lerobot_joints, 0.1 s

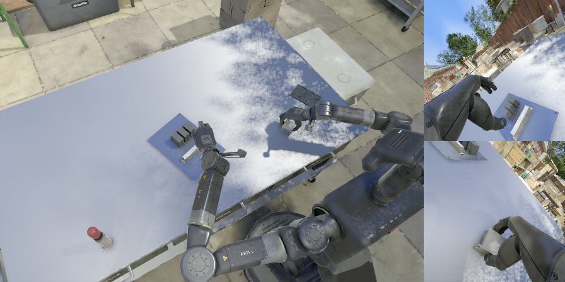R joints 52 50 -63 107 47 -57 28, 498 -181 25, -1 0 -100, 89 45 -1, 47, tips 15 16 124, 24 77 125, 6 77 125, -10 41 57, -21 41 52. L joints 104 79 -97 122 52 -40 47, 518 289 256, 41 -11 -91, -88 23 -42, 67, tips 15 -6 125, 24 -88 126, 6 -88 125, -10 -40 66, -21 -39 60. Torso joints 253. Base. Camera 25 593 1244, 41 -28 -87, -50 -87 4
{"right_j1.pos": 52.2, "right_j2.pos": 49.9, "right_j3.pos": -62.9, "right_j4.pos": 106.6, "right_j5.pos": 46.9, "right_j6.pos": -57.3, "right_j7.pos": 28.4, "right_grip.pos": 48, "right_thumb_x.pos": 15.1, "right_thumb_y.pos": 15.9, "right_thumb_z.pos": 124.0, "right_index_x.pos": 23.6, "right_index_y.pos": 77.5, "right_index_z.pos": 125.0, "right_middle_x.pos": 5.9, "right_middle_y.pos": 77.4, "right_middle_z.pos": 124.7, "right_ring_x.pos": -9.5, "right_ring_y.pos": 40.7, "right_ring_z.pos": 57.3, "right_little_x.pos": -21.4, "right_little_y.pos": 40.7, "right_little_z.pos": 52.4, "left_j1.pos": 104.1, "left_j2.pos": 78.6, "left_j3.pos": -97.1, "left_j4.pos": 121.6, "left_j5.pos": 52.1, "left_j6.pos": -39.6, "left_j7.pos": 47.5, "left_grip.pos": 70, "left_thumb_x.pos": 14.8, "left_thumb_y.pos": -5.6, "left_thumb_z.pos": 124.5, "left_index_x.pos": 23.8, "left_index_y.pos": -87.8, "left_index_z.pos": 125.6, "left_middle_x.pos": 6.1, "left_middle_y.pos": -87.7, "left_middle_z.pos": 125.4, "left_ring_x.pos": -10.0, "left_ring_y.pos": -39.9, "left_ring_z.pos": 65.9, "left_little_x.pos": -21.4, "left_little_y.pos": -38.8, "left_little_z.pos": 59.7, "t1.pos": 253.4, "forward.pos": 0.0, "left.pos": 0.0, "turn_left.pos": 0.0}

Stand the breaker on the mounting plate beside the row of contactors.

{"right_j1.pos": 52.2, "right_j2.pos": 49.9, "right_j3.pos": -62.9, "right_j4.pos": 106.6, "right_j5.pos": 46.9, "right_j6.pos": -57.4, "right_j7.pos": 28.4, "right_grip.pos": 33, "right_thumb_x.pos": 16.3, "right_thumb_y.pos": 32.8, "right_thumb_z.pos": 121.2, "right_index_x.pos": 22.5, "right_index_y.pos": 68.8, "right_index_z.pos": 123.9, "right_middle_x.pos": 5.6, "right_middle_y.pos": 68.5, "right_middle_z.pos": 122.7, "right_ring_x.pos": -9.9, "right_ring_y.pos": 42.6, "right_ring_z.pos": 55.8, "right_little_x.pos": -21.2, "right_little_y.pos": 40.9, "right_little_z.pos": 51.7, "left_j1.pos": 104.1, "left_j2.pos": 78.6, "left_j3.pos": -97.1, "left_j4.pos": 121.6, "left_j5.pos": 52.1, "left_j6.pos": -39.6, "left_j7.pos": 47.5, "left_grip.pos": 70, "left_thumb_x.pos": 14.8, "left_thumb_y.pos": -5.6, "left_thumb_z.pos": 124.6, "left_index_x.pos": 23.8, "left_index_y.pos": -87.9, "left_index_z.pos": 125.6, "left_middle_x.pos": 6.0, "left_middle_y.pos": -87.9, "left_middle_z.pos": 125.5, "left_ring_x.pos": -10.0, "left_ring_y.pos": -39.9, "left_ring_z.pos": 65.9, "left_little_x.pos": -21.2, "left_little_y.pos": -38.8, "left_little_z.pos": 59.8, "t1.pos": 253.4, "forward.pos": 0.0, "left.pos": 0.2, "turn_left.pos": 0.0}
